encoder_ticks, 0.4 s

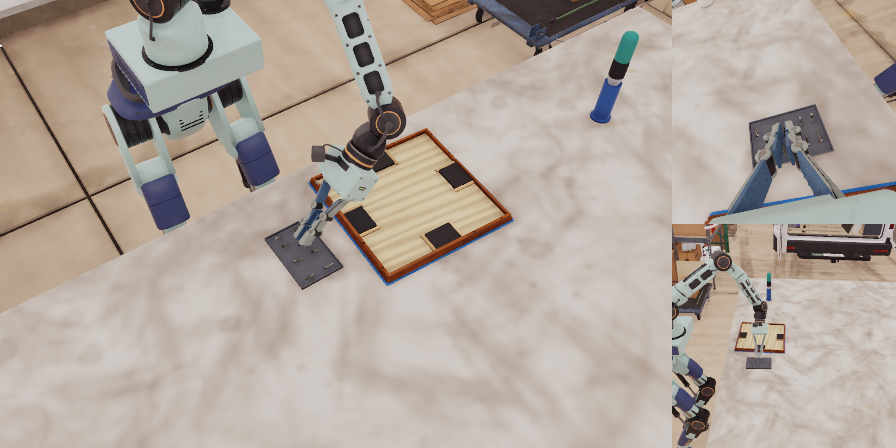R joints -32 53 -10 99 -35 53 -37, 487 24 56, -2 -64 -77, -100 2 0, 6. Torso joints 355. Base. Camera 1208 -375 1099, -53 34 -78, 56 83 -1
1687,2650,1930,3175,1652,2648,1624,6,355,0,0,2048

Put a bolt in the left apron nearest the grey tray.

1984,2529,2124,3217,1858,2483,1386,5,355,0,0,2048
